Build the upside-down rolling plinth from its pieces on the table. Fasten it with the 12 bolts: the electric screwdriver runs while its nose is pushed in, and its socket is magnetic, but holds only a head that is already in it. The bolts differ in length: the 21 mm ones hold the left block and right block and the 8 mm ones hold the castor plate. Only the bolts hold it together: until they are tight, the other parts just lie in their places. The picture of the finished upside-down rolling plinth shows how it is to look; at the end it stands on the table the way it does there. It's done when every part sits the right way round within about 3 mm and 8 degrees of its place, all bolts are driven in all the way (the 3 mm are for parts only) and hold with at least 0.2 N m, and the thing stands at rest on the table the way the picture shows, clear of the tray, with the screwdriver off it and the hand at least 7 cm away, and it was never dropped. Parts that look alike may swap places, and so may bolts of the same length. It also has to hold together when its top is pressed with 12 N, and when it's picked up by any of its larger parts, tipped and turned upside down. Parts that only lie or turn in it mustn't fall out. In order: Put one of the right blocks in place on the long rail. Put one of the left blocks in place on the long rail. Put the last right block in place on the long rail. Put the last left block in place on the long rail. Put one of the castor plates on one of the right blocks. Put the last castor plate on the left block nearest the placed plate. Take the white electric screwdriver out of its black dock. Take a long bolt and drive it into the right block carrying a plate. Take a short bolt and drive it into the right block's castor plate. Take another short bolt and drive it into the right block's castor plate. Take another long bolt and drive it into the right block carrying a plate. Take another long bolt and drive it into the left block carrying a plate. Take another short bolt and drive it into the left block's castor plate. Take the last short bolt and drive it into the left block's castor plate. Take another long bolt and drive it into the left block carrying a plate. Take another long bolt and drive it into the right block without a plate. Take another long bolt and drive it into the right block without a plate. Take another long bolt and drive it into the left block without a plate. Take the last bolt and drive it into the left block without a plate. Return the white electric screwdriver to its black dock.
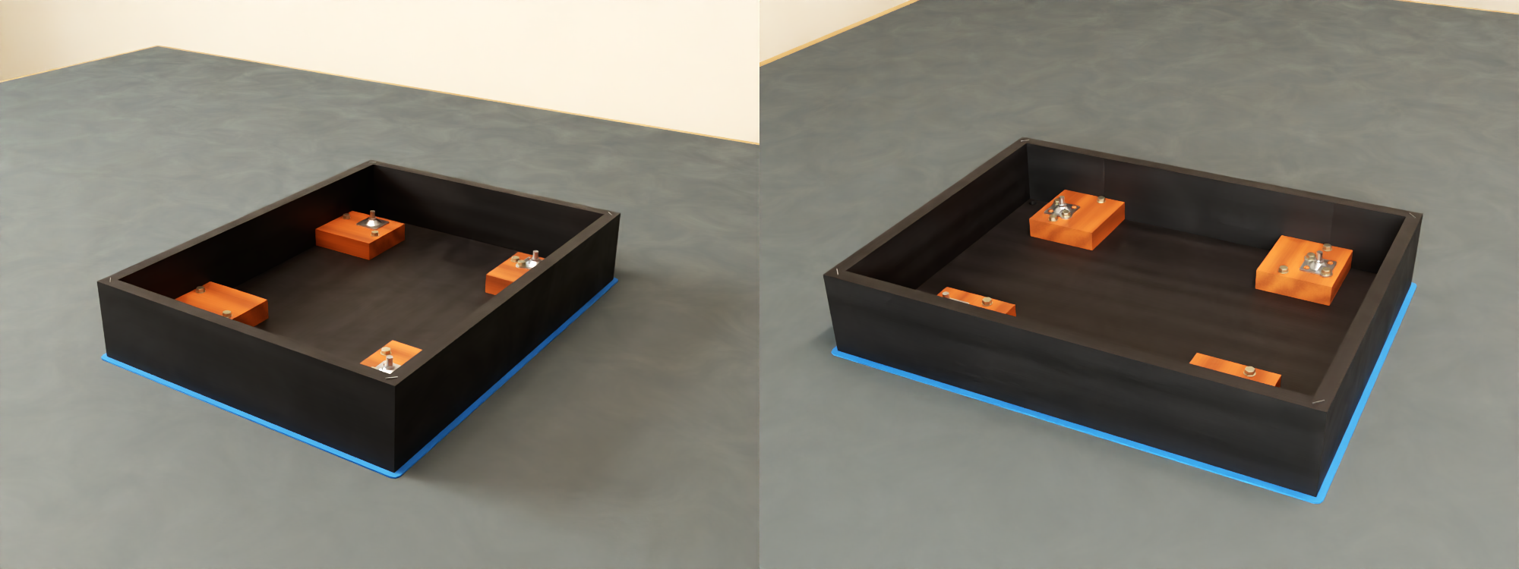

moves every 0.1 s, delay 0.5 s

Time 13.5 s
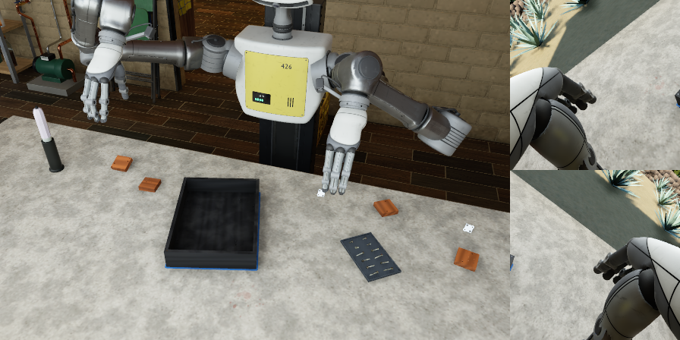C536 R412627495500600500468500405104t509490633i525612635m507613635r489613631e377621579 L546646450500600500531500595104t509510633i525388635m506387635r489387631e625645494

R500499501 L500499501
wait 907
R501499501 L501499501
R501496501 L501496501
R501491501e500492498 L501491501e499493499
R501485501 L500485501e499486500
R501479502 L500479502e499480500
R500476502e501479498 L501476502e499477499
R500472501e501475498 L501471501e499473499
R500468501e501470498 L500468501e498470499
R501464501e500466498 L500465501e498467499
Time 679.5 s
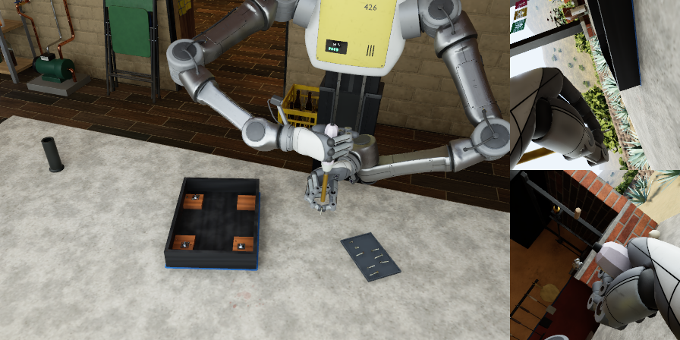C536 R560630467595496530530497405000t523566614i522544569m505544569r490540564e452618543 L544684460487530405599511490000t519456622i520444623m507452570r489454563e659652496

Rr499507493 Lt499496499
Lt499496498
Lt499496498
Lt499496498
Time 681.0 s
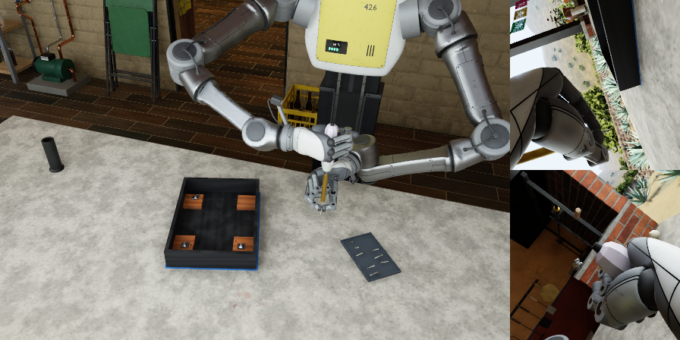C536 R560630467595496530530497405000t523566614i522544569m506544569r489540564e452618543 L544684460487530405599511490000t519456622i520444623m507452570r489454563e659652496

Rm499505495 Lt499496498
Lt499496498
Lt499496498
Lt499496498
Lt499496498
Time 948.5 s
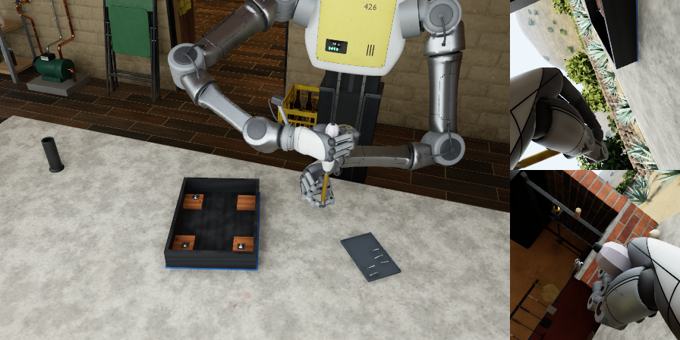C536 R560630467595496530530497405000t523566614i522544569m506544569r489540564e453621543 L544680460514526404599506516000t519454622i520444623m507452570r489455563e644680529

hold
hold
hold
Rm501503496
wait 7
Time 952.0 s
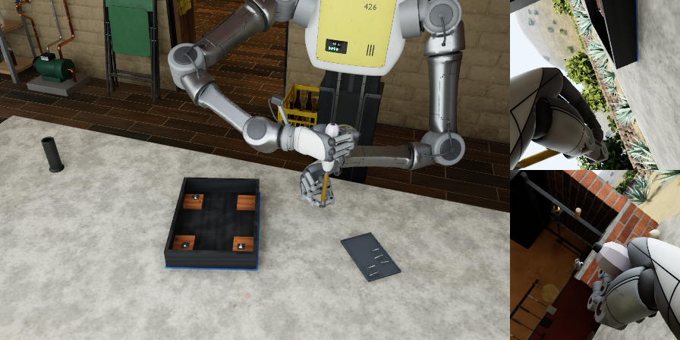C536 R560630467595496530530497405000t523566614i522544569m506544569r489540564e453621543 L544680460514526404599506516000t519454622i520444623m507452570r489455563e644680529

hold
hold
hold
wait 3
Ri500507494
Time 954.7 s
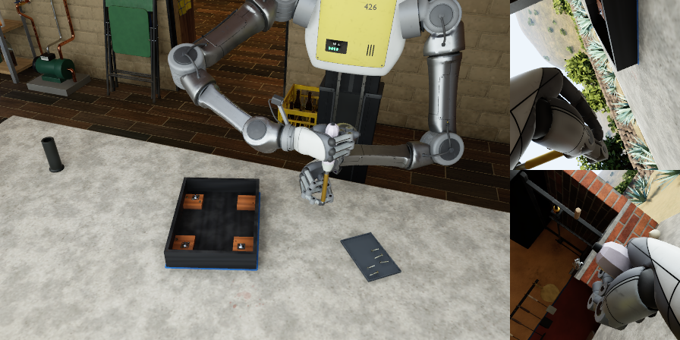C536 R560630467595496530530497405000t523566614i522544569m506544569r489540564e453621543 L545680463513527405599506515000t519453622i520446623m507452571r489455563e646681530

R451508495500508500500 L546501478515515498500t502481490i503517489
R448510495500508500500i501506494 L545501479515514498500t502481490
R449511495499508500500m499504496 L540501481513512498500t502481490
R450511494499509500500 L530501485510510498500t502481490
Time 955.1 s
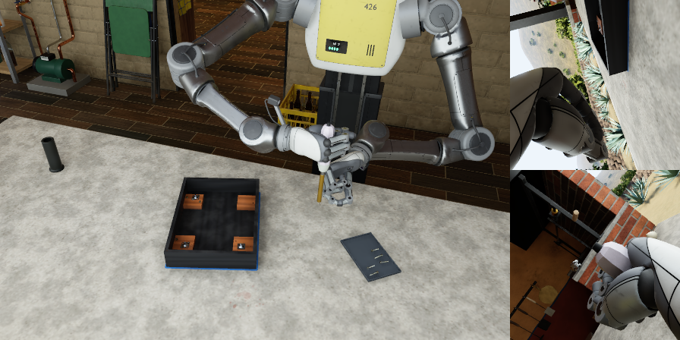C536 R555631466596496527527497404000t523566614i522544569m506544569r489540564e450621546 L561681459495545411600506497000t519453622i521446623m507452570r489454562e670669522

R449510494500509500500 L520500490507506498500t502481490
R449510495500509500500 L509499495t502481490
R448510495500509501500 Lt502481490
R449510494500509501500 Lt502481490
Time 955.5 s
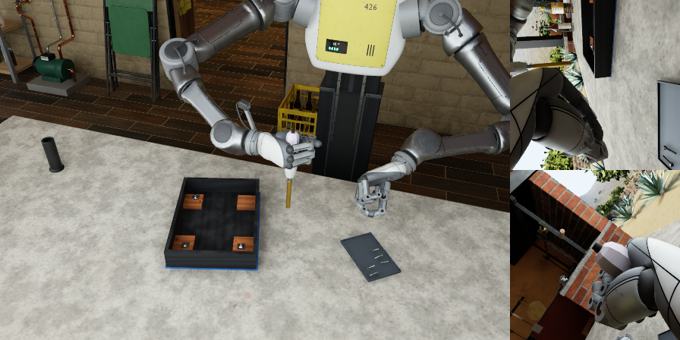C536 R533635463599496515515497401000t523566614i522544569m506544569r489540564e444621556 L578683451479562424597505478000t519453622i520446623m507452570r489454562e694643510

R448509493499508500500m501504496 L501499501t502481490
R448510493499508500500 L501499501t502481490
R448510494500509500500 Lt502481490
R450509494500509500500 Lt502481490
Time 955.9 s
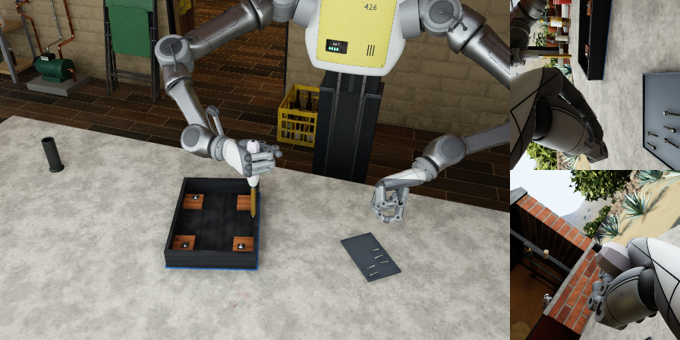C536 R511640459600496502502497400000t523566614i522544569m505544569r489540564e440622564 L583683448477567429596505473000t519453622i520446623m507452570r489454562e698633507

R457512494500508501500 Lt502481490
R471518495500506501500 Lt502481490
R485523498 Lt502481490
R496523500 Lt502481490
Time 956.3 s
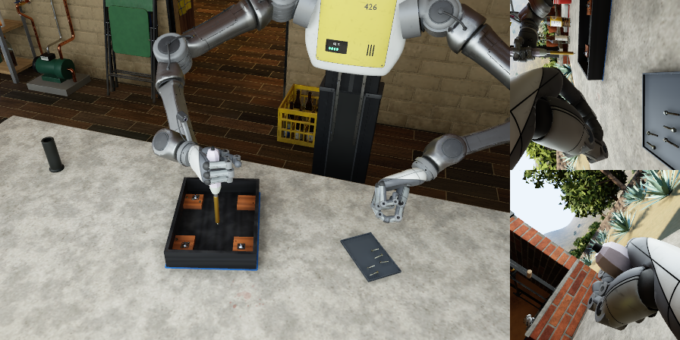C536 R489645455599495489489497401000t523566614i522544569m506544569r489540564e438622567 L583683448477567429596505473000t519453622i520446623m507452570r489454562e698633507

R501517501500501500500 Lt502481490
R502507501 Lt502481490
Lt502481490
Lt502481490
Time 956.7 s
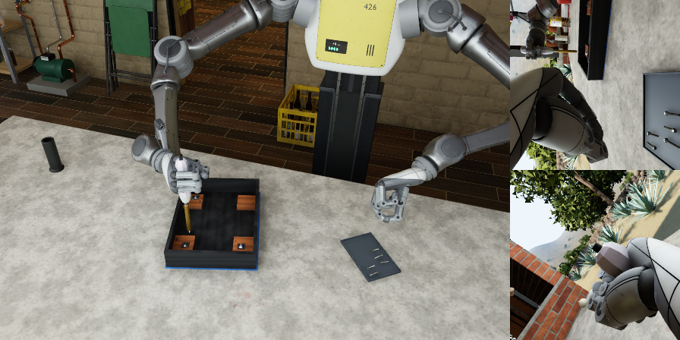C536 R474653453598496481481496402000t523566614i522544569m506544569r489540564e440626566 L583683448477567429596505473000t519453622i520446623m507452570r489454562e698633507

Lt502481490
Rm499504497 Lt502481490
Lt502481490
Lt502481490
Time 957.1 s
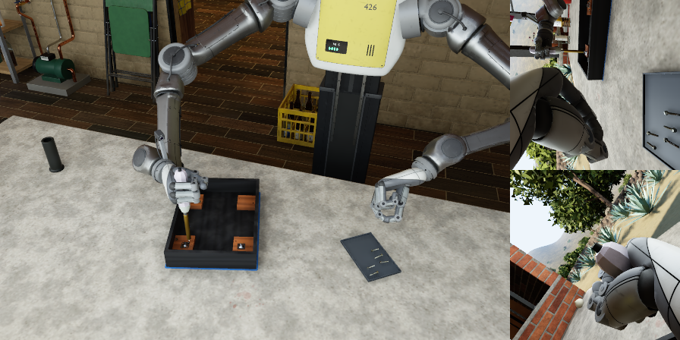C536 R474658453598495480480497402000t523566614i522544569m506544569r489540564e442629565 L583683448477567429596505473000t519453622i520446623m507452570r489454562e698633507

Lt502481490
Lt502481490
Lt502481490
Rm501503496 Lt502481490
Lt502481490
Lt502481490
Lt502481490
Lt502481490
Lt502481490
Lt502481490
Lt502481490
Lt502481490
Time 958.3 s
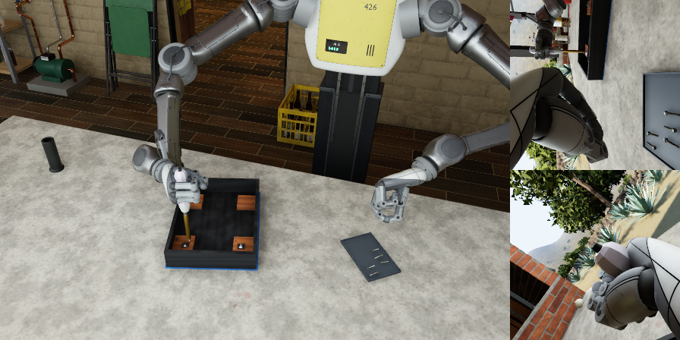C536 R474658453598495480480497402000t523566614i522544569m506543569r489540564e442629565 L583683448477567429596505473000t519453622i520446623m507452570r489454562e698633507

Lt502481490
Rr499507494 Lt502481490
Lt502481490
Lt502481490
Lt502481490
Lt502481490
Rm499504497 Lt502481490
Lt502481490
Lt502481490
Lt502481490
R499501500 Lt502481490
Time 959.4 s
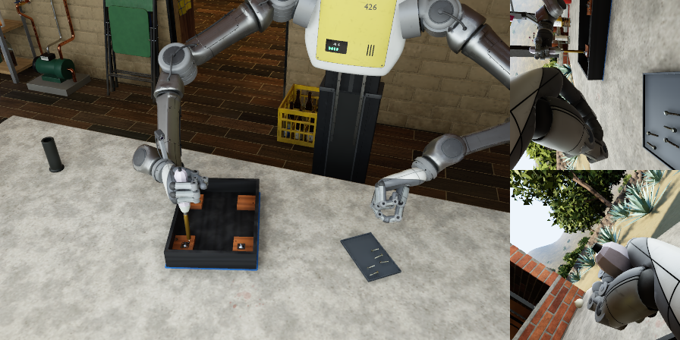C536 R474658453598495480480497402000t523566614i522545569m505544569r489540564e442629565 L583683448477567429596505473000t519453622i520446623m507452570r489454562e698633507

R498503500 Lt502481490
R499501500m501503496 Lt502481490
Rr500507493 Lt502481490
R501498501 Lt502481490
Lt502481490
Lt502481490
Lt502481490
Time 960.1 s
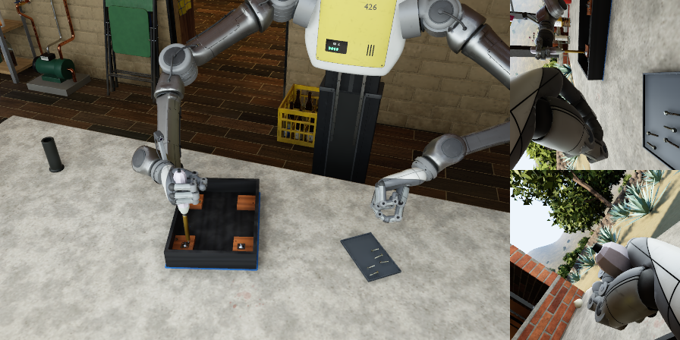C536 R474659452598495480480497402000t523566614i522545569m505544569r489540564e443629565 L583683448477567429596505473000t519453622i520446623m507452570r489454562e698633507

Lt502481490
Lt502481490
Lt502481490
Lt502481490
Lt502481490
Lt502481490
Lt502481490
Lt502481490
Lt502481490
Rm499504497r499507493 Lt502481490
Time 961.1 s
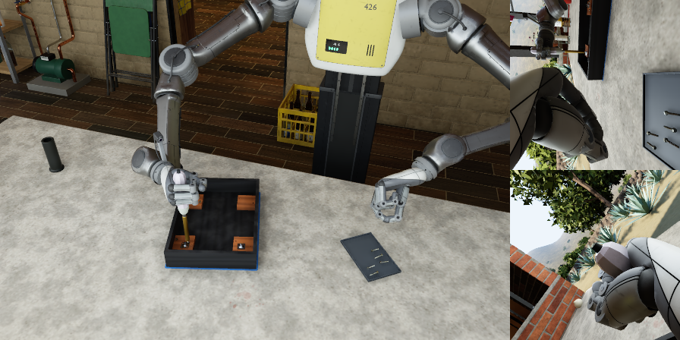C536 R474659452598495480480497402000t523566614i522545569m505544569r489540564e443629564 L583683448477567429596505473000t519453622i520446623m507452570r489454562e698633507

Lt502481490
Lt502481490
Ri500507494 Lt502481490
Lt502481490
Lt502481490
Rm501504496 Lt502481490
Lt502481490
Lt502481490
Ri501506493 Lt502481490
Rr499507494 Lt502481490
Rm500503496 Lt502481490
Lt502481490
Lt502481490
R501499502 Lt502481490
R501500502 Lt502481490
R500501502 Lt502481490
R500502501 Lt502481490
R501502501 Lt502481490
R501502501r500507493 Lt502481490
R500502501 Lt502481490
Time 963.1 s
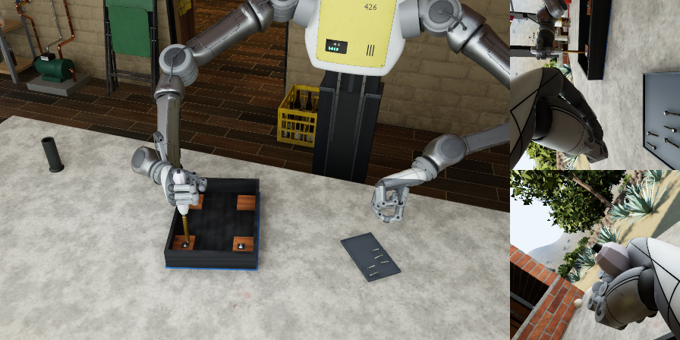C536 R474659452598495480480497402000t523566614i522544569m506543569r489540564e443630565 L583683448477567429596505473000t519453622i520446623m507452570r489454562e698633507

Lt502481490
Lt502481490
Ri501506494m500504497 Lt502481490
Lt502481490
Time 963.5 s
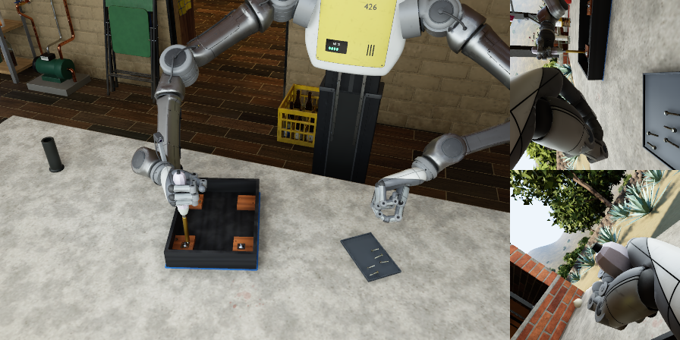C536 R474660452598495480480496402000t523566614i522545569m506543569r489540564e443630564 L583683448477567429596505473000t519453622i520446623m507452570r489454562e698633506

Lt502481490
Lt502481490
Lt502481490
Lt502481490
Lt502481490
Lt502481490
Rr499507493 Lt502481490
Lt502481490
Lt502481490
Lt502481490
Lt502481490
Rm499503496 Lt502481490
R500501501500500500500 Lt502481490
Lt502481490
Lt502481490
Lt502481490
Lt502481490
Rm500504496 Lt502481490
Lt502481490
Lt502481490
Rm501504496 Lt502481490
Lt502481490
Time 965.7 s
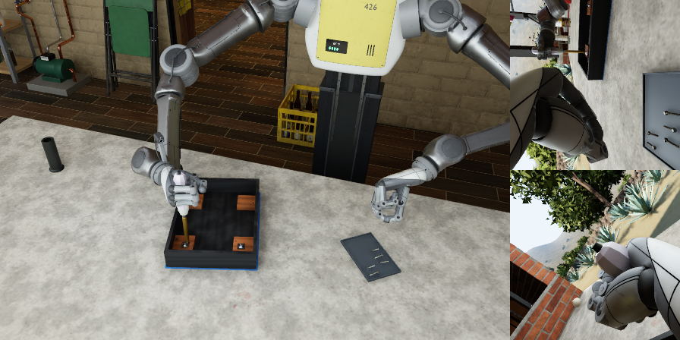C536 R474660452598496480480497402000t523566614i522544569m506544569r489540564e443630564 L583683448477567429596505473000t519453622i520446623m507452570r489454562e698633506

Lt502481490
R500499502 Lt502481490
R500496502 Lt502481490
R500496502 Lt502481490
Lt502481490
Rm500504497 Lt502481490
R501499502i500507494 Lt502481490
R501501502 Lt502481490
R501502501 Lt502481490
R501502501m499503496 Lt502481490
